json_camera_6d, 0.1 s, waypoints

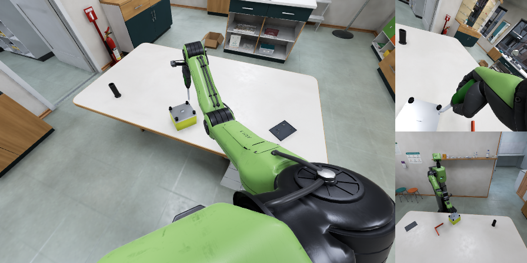R -53 -266 748, -1 56 83, -21 -81 55, 28, tips 16 24 124, 24 66 125, 6 67 126, -10 43 56. Base. Head -22 56. Camera 1505, 0 -56 -83
{"arm": {"position": [-0.053, -0.266, 0.748], "rotation": [-0.978, 0.166, -0.128, -0.210, -0.812, 0.545], "gripper": 0.028, "thumb": [0.016, 0.024, 0.124], "index": [0.024, 0.066, 0.125], "middle": [0.006, 0.067, 0.126], "ring": [-0.010, 0.043, 0.056]}, "base": [0.000, 0.000, 0.000], "head": [-0.385, 0.977]}

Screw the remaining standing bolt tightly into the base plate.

{"arm": {"position": [-0.053, -0.267, 0.749], "rotation": [-0.978, 0.162, -0.128, -0.206, -0.813, 0.544], "gripper": 0.014, "thumb": [0.019, 0.056, 0.113], "index": [0.022, 0.050, 0.120], "middle": [0.006, 0.051, 0.119], "ring": [-0.010, 0.043, 0.056]}, "base": [0.000, 0.000, 0.000], "head": [-0.385, 0.975]}
